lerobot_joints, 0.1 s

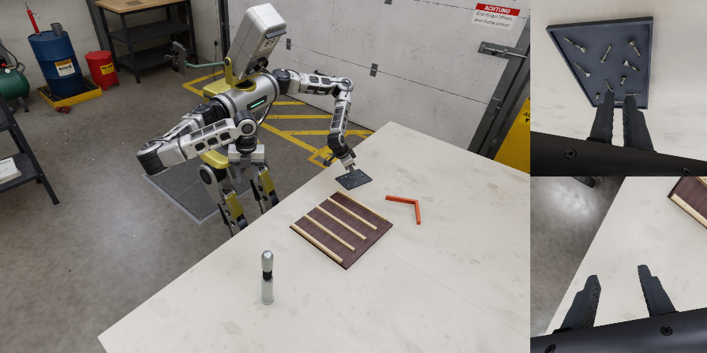R joints 102 72 -77 124 -72 108 -76, 328 -291 308, 0 0 -100, 76 65 0, 44. L joints 77 52 -108 113 -137 82 -56, 434 294 47, 32 39 -86, -77 64 0, 12. Torso joints 401. Base. Camera 929 -897 1011, -51 59 -63, 76 65 0
{"right_j1.pos": 101.8, "right_j2.pos": 72.4, "right_j3.pos": -76.5, "right_j4.pos": 123.5, "right_j5.pos": -72.5, "right_j6.pos": 108.3, "right_j7.pos": -75.9, "right_grip.pos": 40, "left_j1.pos": 77.1, "left_j2.pos": 51.9, "left_j3.pos": -108.3, "left_j4.pos": 112.5, "left_j5.pos": -136.6, "left_j6.pos": 82.4, "left_j7.pos": -56.4, "left_grip.pos": 11, "t1.pos": 400.8, "forward.pos": 0.0, "left.pos": 0.0, "turn_left.pos": 0.0}

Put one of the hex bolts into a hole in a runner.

{"right_j1.pos": 101.8, "right_j2.pos": 72.4, "right_j3.pos": -76.5, "right_j4.pos": 123.5, "right_j5.pos": -72.5, "right_j6.pos": 108.3, "right_j7.pos": -75.9, "right_grip.pos": 40, "left_j1.pos": 76.5, "left_j2.pos": 51.6, "left_j3.pos": -108.5, "left_j4.pos": 112.0, "left_j5.pos": -137.2, "left_j6.pos": 82.2, "left_j7.pos": -56.0, "left_grip.pos": 11, "t1.pos": 400.8, "forward.pos": 0.0, "left.pos": 0.0, "turn_left.pos": 0.0}
